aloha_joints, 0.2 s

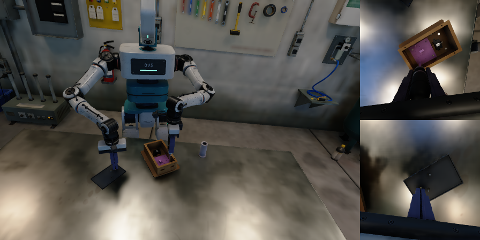R joints 65 33 -77 79 69 -83 -140, 528 -196 26, 2 1 -100, 7 -100 -1, 2. L joints 75 15 -68 70 70 -102 -43, 550 92 156, 0 1 -100, -100 6 0, 34. Torso joints 367. Base. Camera 1312 -71 855, -80 20 -56, 19 98 9
[1.312, 0.265, -1.181, 1.223, 1.218, -1.780, -0.757, 0.27, 1.126, 0.577, -1.343, 1.381, 1.200, -1.454, -2.436, 0.01, 0.367, 0.000, 0.000, 0.000]

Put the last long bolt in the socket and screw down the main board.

[1.364, 0.264, -1.146, 1.231, 1.252, -1.838, -0.748, 0.19, 1.110, 0.689, -1.322, 1.586, 1.157, -1.374, -2.469, 0.00, 0.367, 0.000, 0.000, 0.000]
